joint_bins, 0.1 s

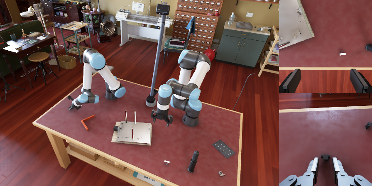R joints -30 26 143 192 129 -125, 421 -654 31, -5 -70 -71, -100 7 0, 26. L joints 4 -6 101 95 90 4, 498 260 314, 2 0 -100, 0 100 0, 85. Camera 1371 488 1252, -72 -33 -61, -42 91 2

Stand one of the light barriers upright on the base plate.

127 129 128 129 128 127 78 128 128 128 128 128 128 255
